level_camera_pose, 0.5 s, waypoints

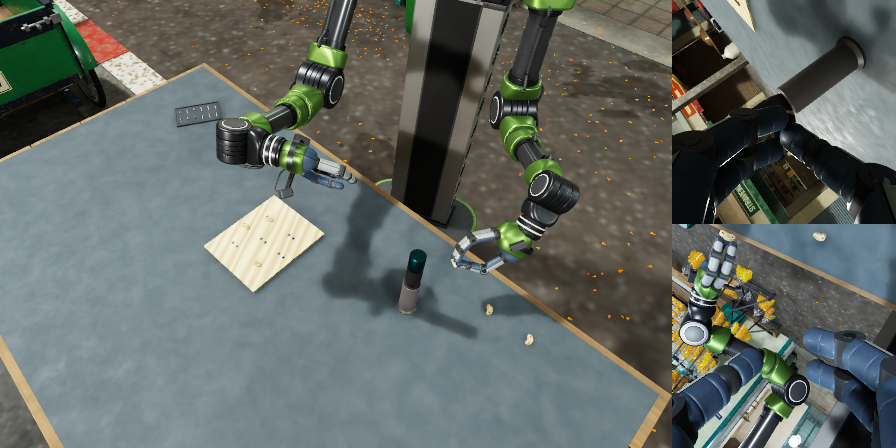R 15 711 692, 81 58 7, -51 65 56, 26, tips 0 -22 146, 12 21 147, -12 21 147. L 270 853 585, -92 36 -18, 39 75 -53, 0, tips 0 6 144, 12 -6 146, -12 -7 146. Base. Camera 992, 0 78 63, 100 0 0
R504678423581558507449565556026t500500500i500500500m500500500 L568713396408536482539575447000t500500500i500500500m500500500 B500500500

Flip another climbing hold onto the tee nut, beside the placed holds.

R505678422581557508448565555026i500499500m500499500 L548702408400497494498599484000t500494497i500505497m500504498
